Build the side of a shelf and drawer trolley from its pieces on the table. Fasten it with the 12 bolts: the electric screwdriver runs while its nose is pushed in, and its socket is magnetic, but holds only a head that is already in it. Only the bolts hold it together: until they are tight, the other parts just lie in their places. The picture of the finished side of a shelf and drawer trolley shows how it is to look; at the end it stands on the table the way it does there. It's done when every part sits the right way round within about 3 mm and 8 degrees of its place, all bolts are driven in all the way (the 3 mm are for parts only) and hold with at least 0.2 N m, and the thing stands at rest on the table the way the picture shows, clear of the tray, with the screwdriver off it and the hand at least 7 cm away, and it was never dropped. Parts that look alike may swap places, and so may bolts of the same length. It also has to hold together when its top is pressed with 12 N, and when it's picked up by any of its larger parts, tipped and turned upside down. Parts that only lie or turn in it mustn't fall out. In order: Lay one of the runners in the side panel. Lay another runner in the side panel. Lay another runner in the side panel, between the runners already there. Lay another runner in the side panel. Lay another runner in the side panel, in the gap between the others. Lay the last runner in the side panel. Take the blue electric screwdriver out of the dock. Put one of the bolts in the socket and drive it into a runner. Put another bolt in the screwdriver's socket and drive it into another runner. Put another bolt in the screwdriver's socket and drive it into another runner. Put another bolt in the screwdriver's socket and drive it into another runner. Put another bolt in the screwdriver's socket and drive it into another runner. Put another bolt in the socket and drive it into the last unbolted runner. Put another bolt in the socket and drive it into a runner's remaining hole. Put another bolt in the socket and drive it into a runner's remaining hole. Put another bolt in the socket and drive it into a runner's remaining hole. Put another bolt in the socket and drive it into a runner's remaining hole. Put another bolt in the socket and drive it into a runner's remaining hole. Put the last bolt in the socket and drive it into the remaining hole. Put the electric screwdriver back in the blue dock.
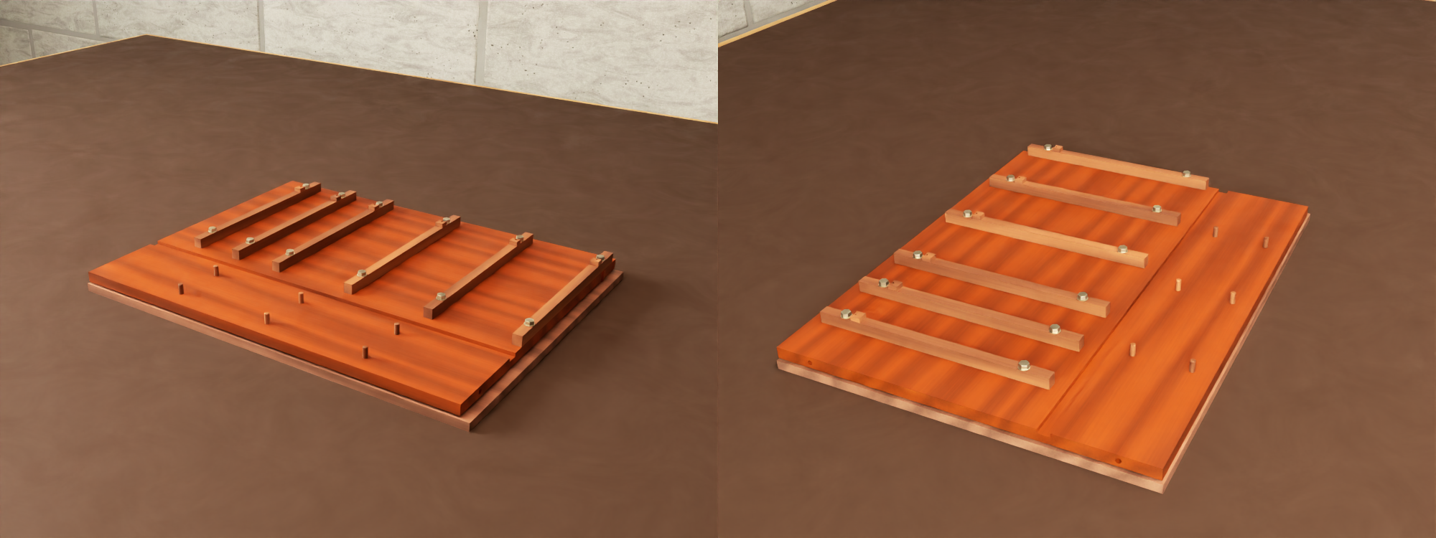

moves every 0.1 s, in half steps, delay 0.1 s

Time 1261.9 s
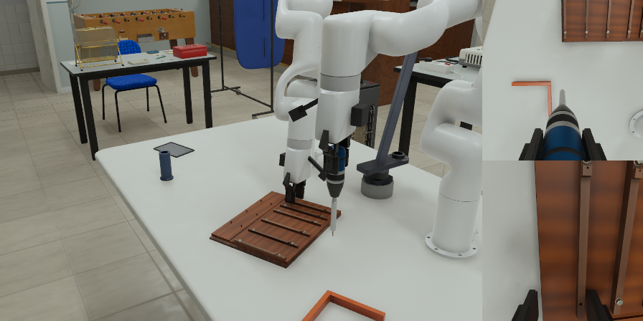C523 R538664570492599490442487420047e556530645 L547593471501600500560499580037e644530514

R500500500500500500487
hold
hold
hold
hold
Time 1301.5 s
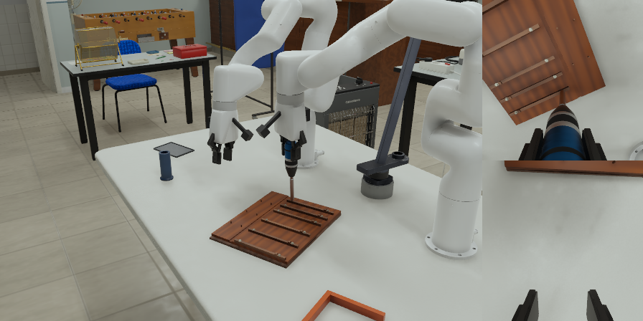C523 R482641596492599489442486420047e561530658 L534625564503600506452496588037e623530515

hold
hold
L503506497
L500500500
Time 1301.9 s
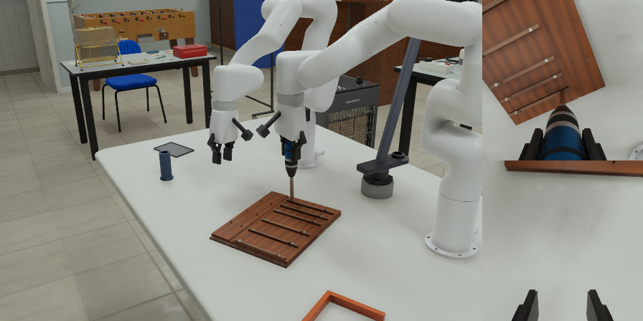C523 R482641596492599489442486420047e561530658 L534625564503600506452496588037e623530515

L498494501
hold
L500498500
hold
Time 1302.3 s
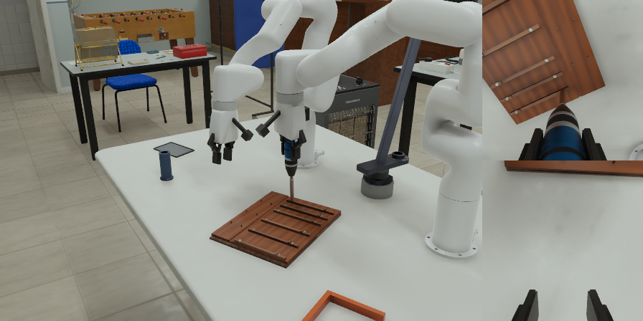C523 R482641596492599489442486420047e561530658 L533624564504600506452497588037e622530515

hold
hold
hold
hold
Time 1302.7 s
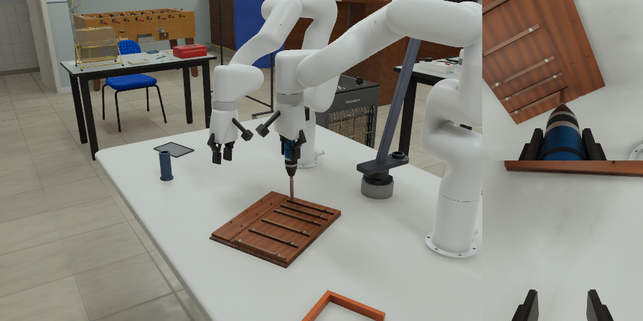C523 R482641596492599489442486420047e561530658 L533624564504600506452497588037e622530515

hold
L501498502498500501500
L504498505496500501500
L505496506494500502500
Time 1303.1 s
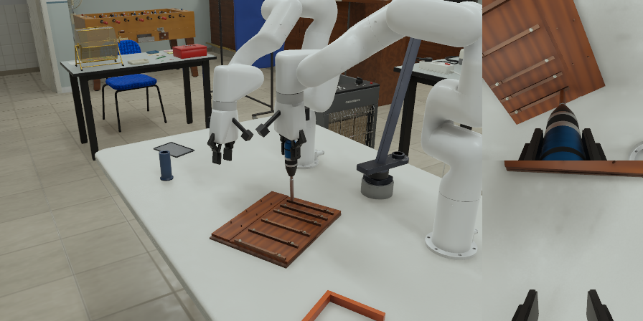C523 R482641596492599489442486420047e561530658 L534624564504600506452497588037e622530515

L505496506493500504500
L505496506494500502500
L505496509493500504500
hold
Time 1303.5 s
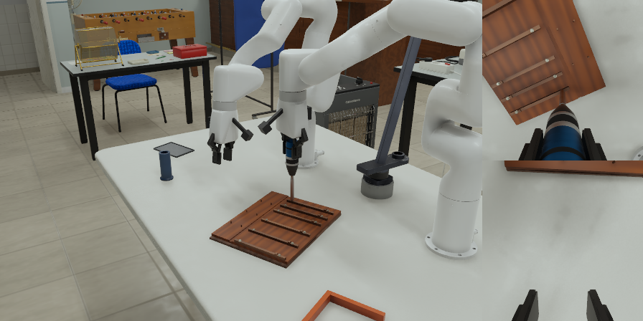C523 R482641596492599489442486420047e561530658 L535624566501600502452499588037e623530515

hold
hold
L500498500
hold
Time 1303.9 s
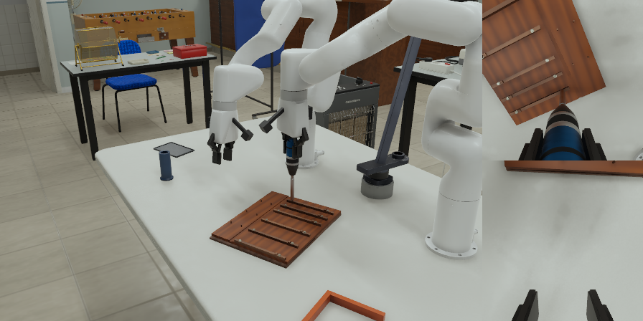C523 R482641596492599489442486420047e561530658 L535624566500600500452500588037e624530516

hold
hold
L500502500
L500506500
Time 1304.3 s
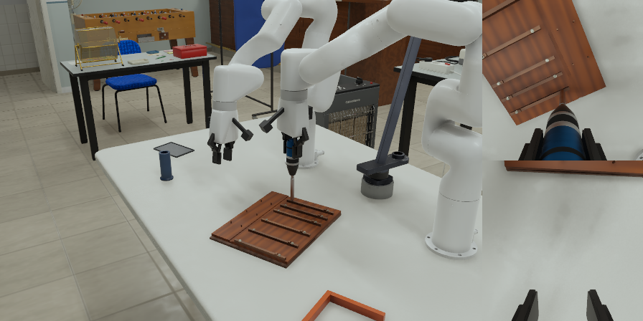C523 R482641596492599489442486420047e561530658 L535624567500600500452500588037e624530516

L500510500
L502512499
hold
hold
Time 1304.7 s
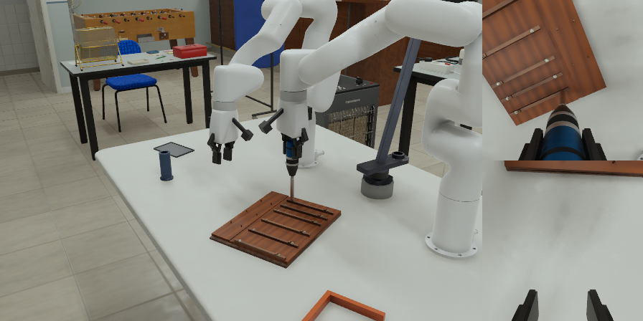C523 R482641596492599489442486420047e561530658 L535625567500600500452500588037e622530515

L502510499
hold
hold
hold
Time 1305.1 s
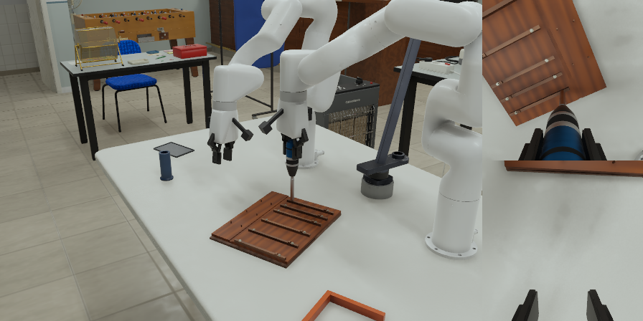C523 R482641596492599489442486420047e561530658 L535625567500600500452500588037e622530515

L502510499
hold
L502510499
hold
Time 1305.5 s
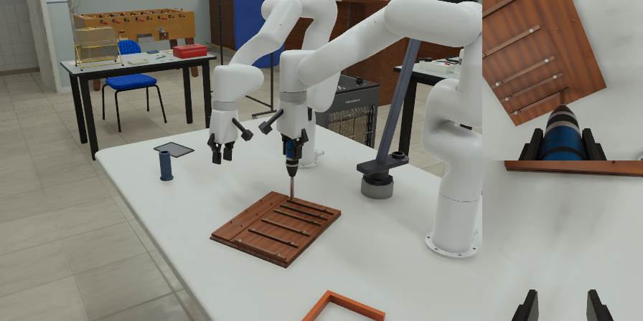C523 R482641596492599489442486420047e561530658 L535625567500600500452500588037e622530515

hold
L503510500
hold
L503512497
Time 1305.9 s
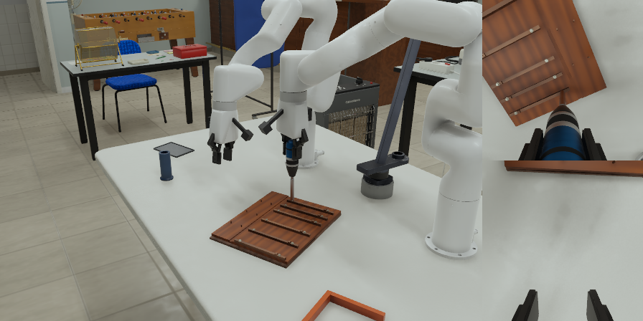C523 R482641596492599489442486420047e561530658 L535625567500600500452500588037e622530515

hold
hold
hold
L503510500
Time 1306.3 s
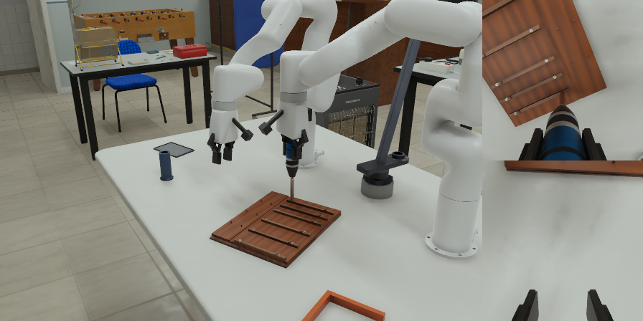C523 R482641596492599489442486420047e561530658 L535626567500600500452500588037e622530515

hold
hold
L502512499
hold
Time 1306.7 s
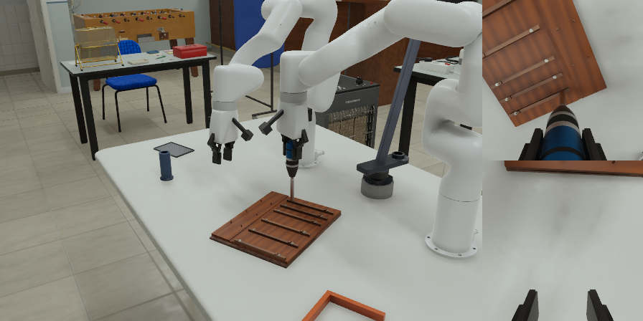C523 R482641596492599489442486420047e561530658 L535626567500600500452500588037e622530515

hold
hold
hold
hold
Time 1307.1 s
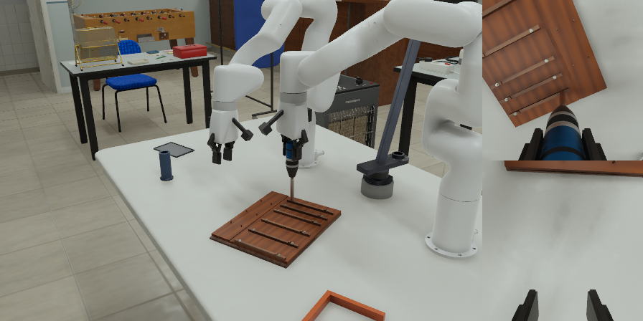C523 R482641596492599489442486420047e561530658 L535626567500600500452500588037e622530515

hold
hold
hold
hold
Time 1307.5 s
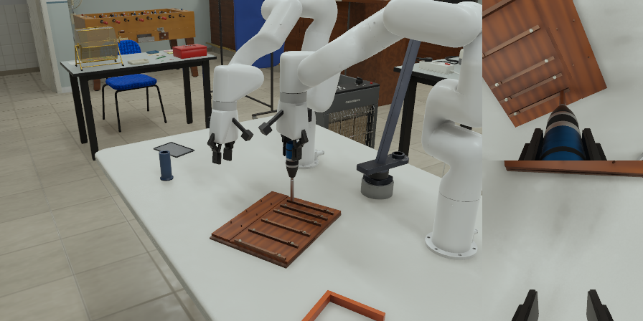C523 R482641596492599489442486420047e561530658 L535626567500600500452500588037e622530515

L503510497
hold
hold
hold
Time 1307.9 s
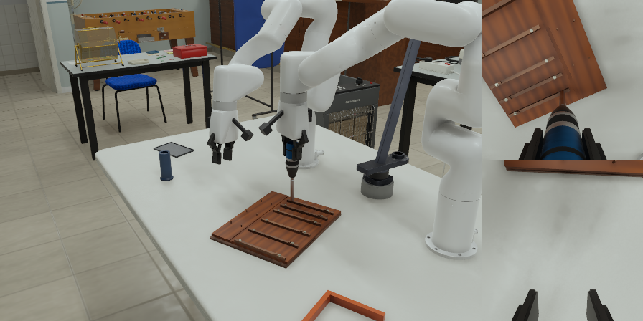C523 R482641596492599489442486420047e561530658 L535626567500600500452500588037e622530515

hold
hold
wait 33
R502500490496500495461
R507500472492500488500
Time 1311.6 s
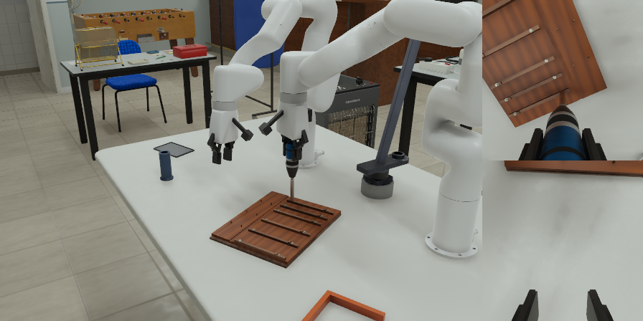C523 R482641596492599489442486420047e561530658 L535626567500600500452500588037e622530515

R513500451489502478500
R517500432482502471500
R519500422480502465500
R521500421478500463500
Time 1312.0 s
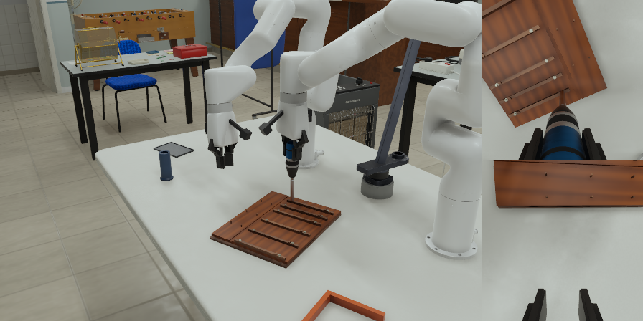C523 R485641584509597479439488422027e554529654 L535626567500600500452500588037e622530515

R522502419477500462500
R522502419477502462500
R521502421477502462500
R521500421477502462500
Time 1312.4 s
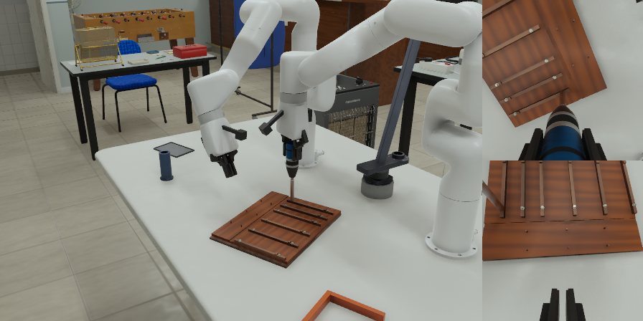C523 R490641565537585462436494424006e539531641 L535626567500600500452500588037e622530515

R525506419480502465500
R526510418484500469500
R538522416487500477500
R550532421491500487500
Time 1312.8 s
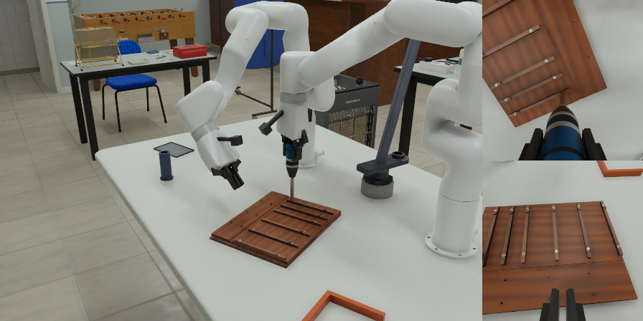C523 R496643548554570453434500425006e529537630 L535626567500600500452500588037e622530515

R559538424495500494500
R560542431
R549540446
R535544467
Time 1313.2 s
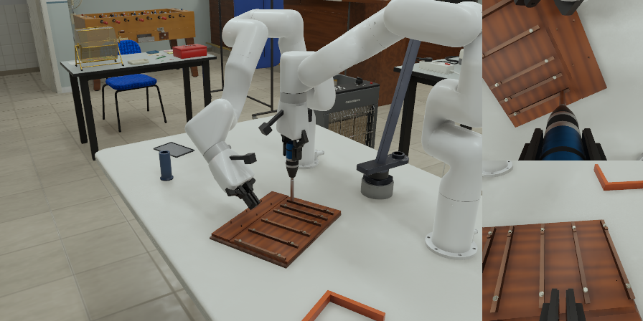C523 R506650534556567452435500424006e527540624 L535626567500600500452500588037e622530515

R521544481500502500500
R516538488
R509524492
R504512499
